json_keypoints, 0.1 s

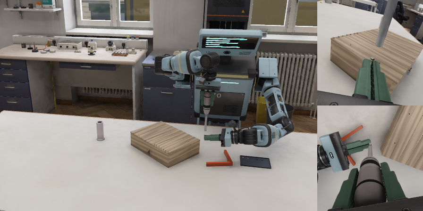R 553 -82 1076, 0 0 -100, -9 -100 0, 33. L 556 -74 893, -8 -98 -15, -100 8 1, 2. Base. Camera 2054 -68 1643, -92 -15 -37, -17 99 1
{"right": {"points": [553.0, -82.3, 1196.1, 555.2, -56.0, 1076.1, 550.5, -108.6, 1076.2]}, "left": {"points": [565.8, 44.5, 912.0, 545.1, -72.8, 893.5, 566.8, -74.6, 893.4]}, "base": [0.0, 0.0, 0.000]}

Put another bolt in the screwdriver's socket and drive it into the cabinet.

{"right": {"points": [552.6, -82.3, 1196.2, 553.4, -72.3, 1076.2, 551.6, -92.2, 1076.2]}, "left": {"points": [565.5, 44.4, 912.1, 545.7, -72.9, 893.5, 565.6, -74.5, 893.4]}}
